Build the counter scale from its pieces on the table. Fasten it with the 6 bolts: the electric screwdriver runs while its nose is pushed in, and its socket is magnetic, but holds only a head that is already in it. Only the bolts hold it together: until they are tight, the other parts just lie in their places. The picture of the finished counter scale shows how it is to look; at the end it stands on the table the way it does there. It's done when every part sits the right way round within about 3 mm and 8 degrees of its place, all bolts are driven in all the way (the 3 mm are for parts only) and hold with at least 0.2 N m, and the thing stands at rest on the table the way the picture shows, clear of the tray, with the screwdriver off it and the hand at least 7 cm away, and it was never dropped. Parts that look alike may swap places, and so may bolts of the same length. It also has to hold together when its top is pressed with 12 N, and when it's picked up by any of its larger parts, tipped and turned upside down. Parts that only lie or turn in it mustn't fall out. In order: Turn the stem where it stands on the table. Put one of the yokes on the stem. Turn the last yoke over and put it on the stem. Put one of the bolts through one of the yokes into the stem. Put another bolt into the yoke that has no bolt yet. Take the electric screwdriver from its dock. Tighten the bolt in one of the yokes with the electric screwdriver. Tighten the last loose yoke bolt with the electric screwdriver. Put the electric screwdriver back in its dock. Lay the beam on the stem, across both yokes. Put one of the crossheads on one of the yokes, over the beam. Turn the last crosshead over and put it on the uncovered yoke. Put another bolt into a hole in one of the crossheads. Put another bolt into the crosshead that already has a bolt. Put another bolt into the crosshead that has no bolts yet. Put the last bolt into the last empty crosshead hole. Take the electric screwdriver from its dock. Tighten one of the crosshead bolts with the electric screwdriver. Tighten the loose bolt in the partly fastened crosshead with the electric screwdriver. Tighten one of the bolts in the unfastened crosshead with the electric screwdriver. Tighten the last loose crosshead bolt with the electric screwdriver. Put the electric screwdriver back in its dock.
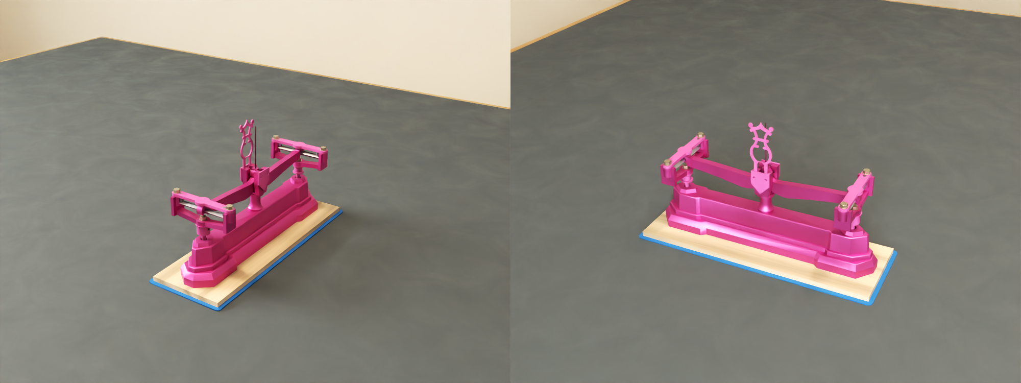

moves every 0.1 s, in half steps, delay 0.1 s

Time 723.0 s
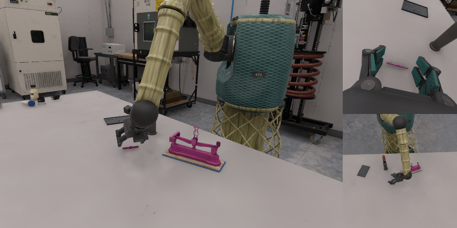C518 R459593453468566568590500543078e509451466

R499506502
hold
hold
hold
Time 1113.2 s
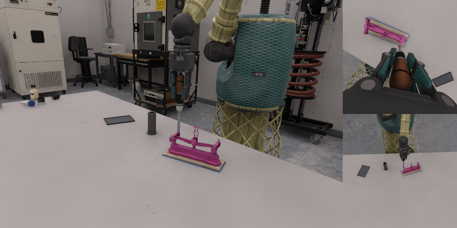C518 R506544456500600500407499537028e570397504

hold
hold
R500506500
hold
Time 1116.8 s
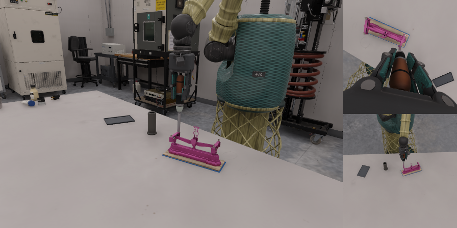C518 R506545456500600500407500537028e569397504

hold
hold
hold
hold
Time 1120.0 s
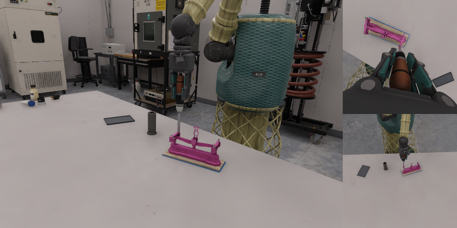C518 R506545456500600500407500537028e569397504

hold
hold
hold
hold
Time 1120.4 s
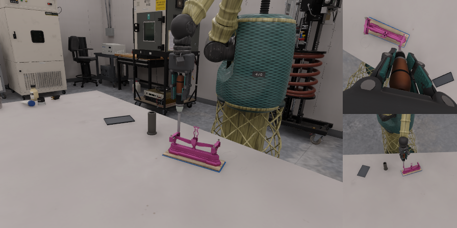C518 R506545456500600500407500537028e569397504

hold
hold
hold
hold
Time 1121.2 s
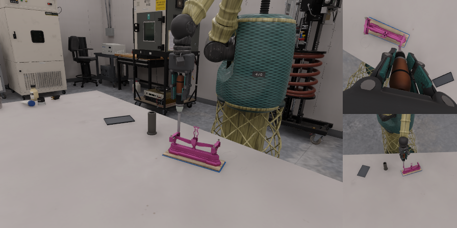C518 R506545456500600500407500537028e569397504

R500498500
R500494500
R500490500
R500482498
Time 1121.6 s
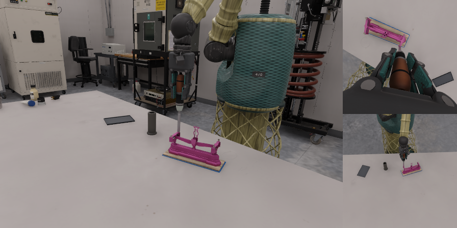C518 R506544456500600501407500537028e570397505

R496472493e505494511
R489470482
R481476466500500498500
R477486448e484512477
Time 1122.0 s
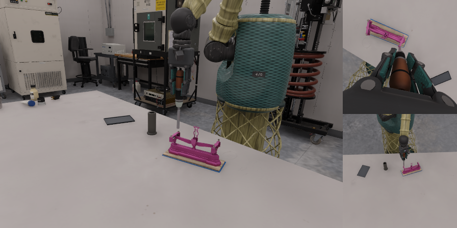C518 R504539453500600501407500537028e571397505

R478496444
R480504455499500502500
R487510472
R495508487e491506490
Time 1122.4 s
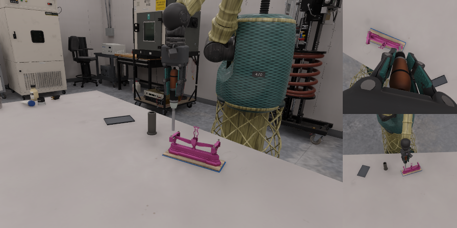C518 R500539442500600501407500537028e568401498

R500506498
hold
hold
hold
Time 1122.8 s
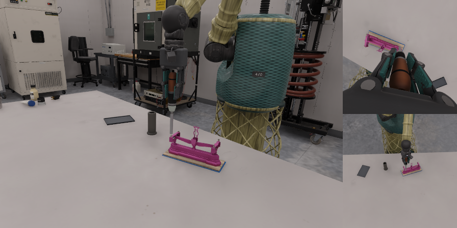C518 R499540441500600500407500537028e567401498

hold
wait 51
R501500504
R501502506
R500504508
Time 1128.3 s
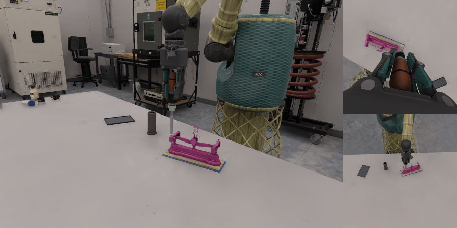C518 R499541442500600500407500537028e567401498

R500506508
R500504506
R501502504
R500500502
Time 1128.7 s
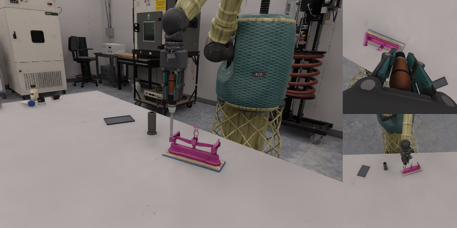C518 R499542443500600500407500538028e566401498

R500502500
hold
R502500500500498500500
R502500500500486500500e487496505
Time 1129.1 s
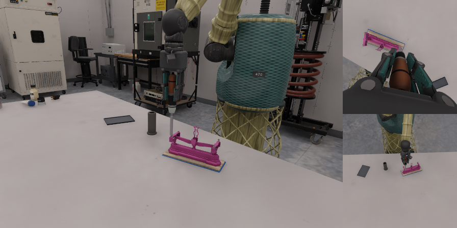C518 R499543443500600500407500537028e566401498

R502500500500472500500
R500502500500456500500e488496503
R500500500500442500500
R502500500500436500500e478494510
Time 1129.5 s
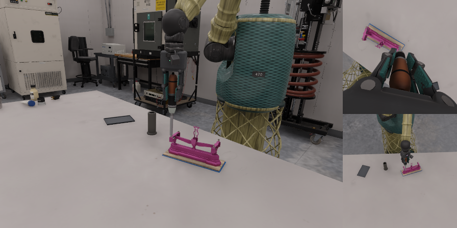C518 R499543443500600500401500512028e563399499

R500502500500434500500e494500501
R500500500500432500500e500502498
R502500500500434500500e500502498
R502500500500438500500e496500501
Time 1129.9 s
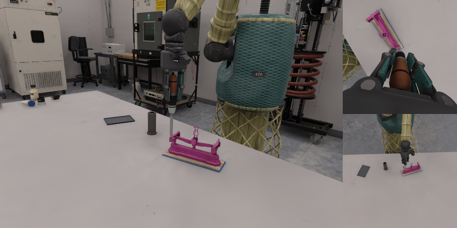C518 R499543443500600500408500461028e562399500

R500500500500446500500e496500501
R498498500500462500500
R500498502500478500500
R500500502500490500500
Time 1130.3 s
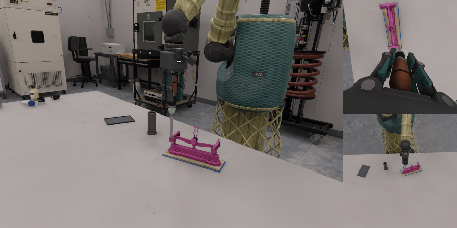C518 R499543443500600500427500432028e560399500

R500500500500496500500
hold
hold
hold
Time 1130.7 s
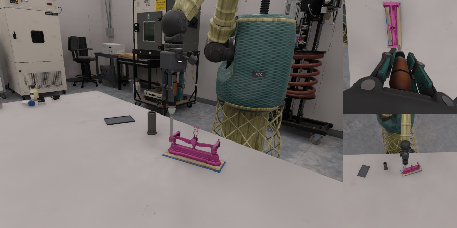C518 R499543443500600500429500429028e559399500

hold
hold
hold
hold
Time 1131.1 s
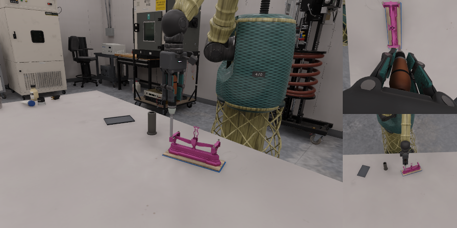C518 R499543443500600500429500429028e559399500

hold
hold
hold
hold
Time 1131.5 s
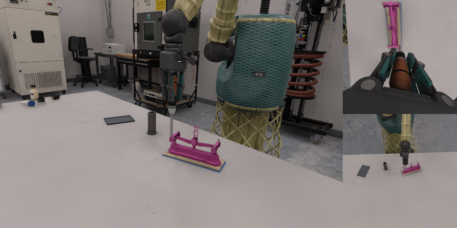C518 R499543443500600500429500429028e559399500

hold
hold
hold
hold
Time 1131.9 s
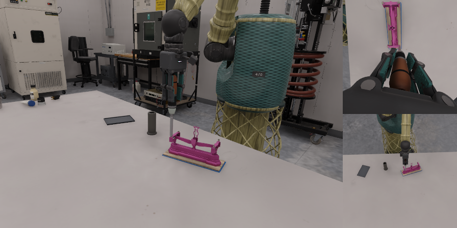C518 R499543443500600500429500429028e559399500

hold
hold
hold
hold
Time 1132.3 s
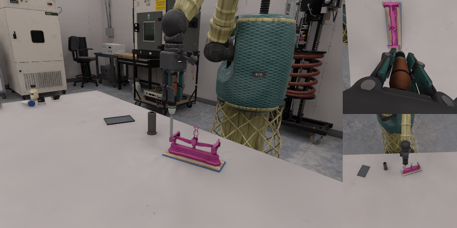C518 R499543443500600500429500429028e559399500

hold
hold
hold
hold
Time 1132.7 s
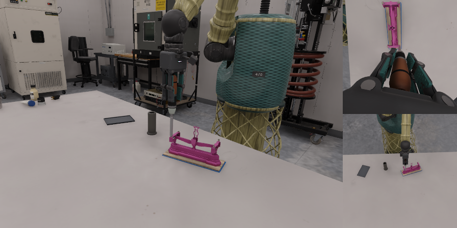C518 R499543443500600500429500429028e559399500

hold
hold
hold
hold
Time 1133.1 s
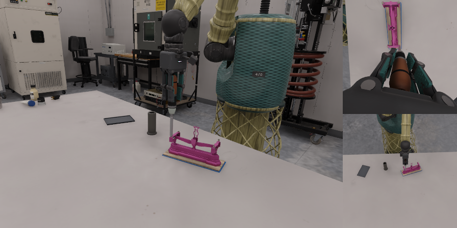C518 R499543443500600500429500429028e559399500

hold
hold
hold
hold
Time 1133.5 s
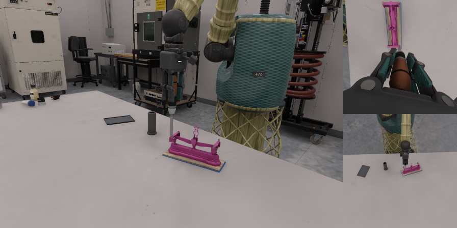C518 R499543443500600500429500429028e559399500

hold
hold
hold
hold
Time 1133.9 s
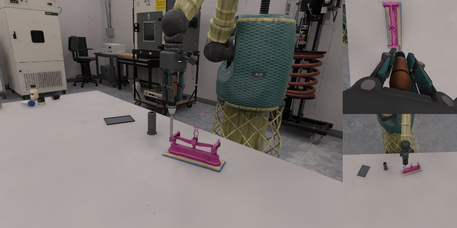C518 R499543443500600500429500429028e559399500

hold
hold
hold
hold
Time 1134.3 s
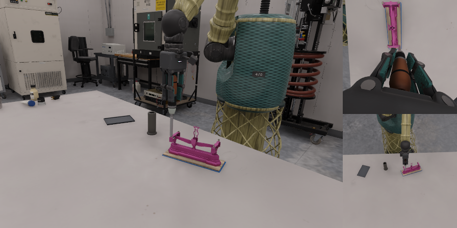C518 R499543443500600500429500429028e559399500

hold
hold
hold
hold
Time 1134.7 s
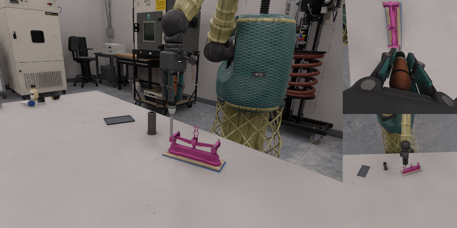C518 R499543443500600500429500429028e559399500

hold
hold
hold
hold
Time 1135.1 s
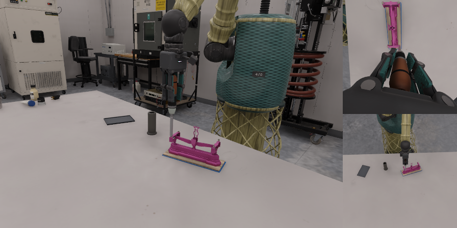C518 R499543443500600500429500429028e559399500

hold
hold
hold
hold
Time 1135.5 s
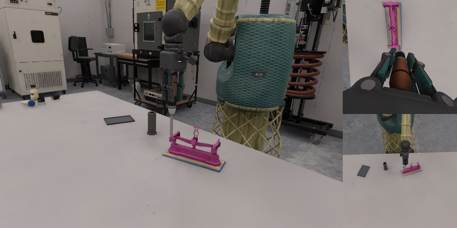C518 R499543443500600500429500429028e559399500

hold
hold
hold
hold
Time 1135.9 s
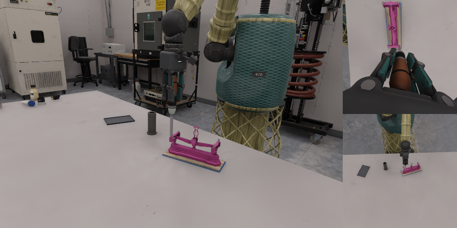C518 R499543443500600500429500429028e559399500

hold
hold
hold
hold
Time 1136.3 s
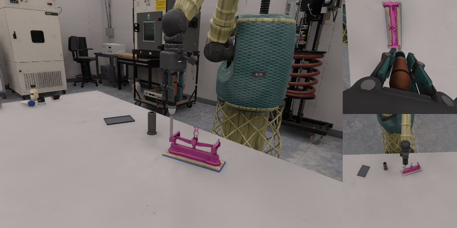C518 R499543443500600500429500429028e559399500

hold
hold
hold
hold
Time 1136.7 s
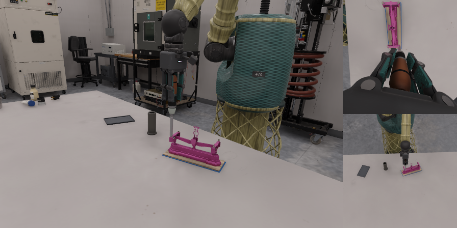C518 R499543443500600500429500429028e559399500

hold
hold
hold
hold
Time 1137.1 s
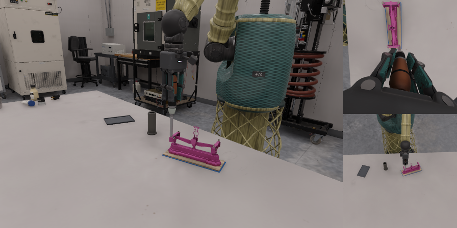C518 R499543443500600500429500429028e559399500

hold
hold
hold
hold
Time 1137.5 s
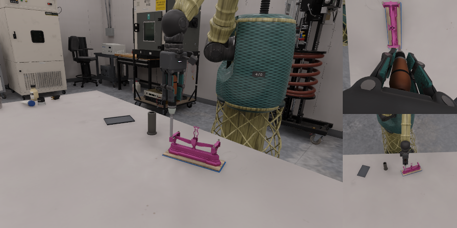C518 R499543443500600500429500429028e559399500

hold
hold
hold
hold
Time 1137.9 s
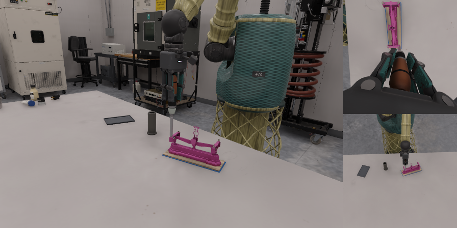C518 R499543443500600500429500429028e559399500

R502502500
R502504500
R502506500
R500508500
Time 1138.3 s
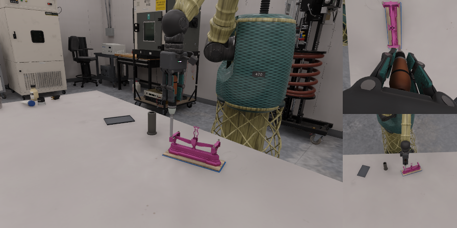C518 R499543443500600500429500429028e560399500

hold
R502506500
R502506500
hold
